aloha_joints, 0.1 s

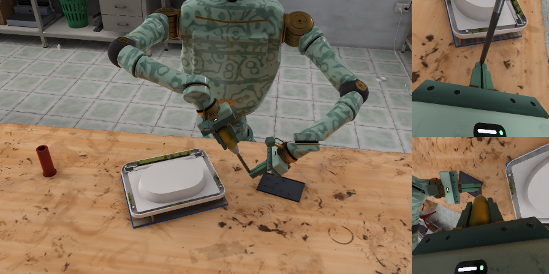R joints 103 20 -100 89 124 -64 65, 514 35 198, 0 50 -87, 26 -84 -48, 33. L joints 63 44 -71 88 123 -64 134, 512 118 73, 0 -72 -70, -100 0 0, 2. Torso joints 287. Base. Camera 1470 75 937, -79 -10 -60, -12 99 0
[1.107, 0.764, -1.242, 1.543, 2.142, -1.124, 2.334, 0.02, 1.797, 0.355, -1.741, 1.557, 2.163, -1.109, 1.138, 0.30, 0.287, 0.000, 0.000, 0.000]

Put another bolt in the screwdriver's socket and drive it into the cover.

[1.105, 0.764, -1.236, 1.546, 2.150, -1.121, 2.330, 0.00, 1.792, 0.354, -1.743, 1.557, 2.158, -1.103, 1.139, 0.00, 0.287, 0.000, 0.000, 0.000]
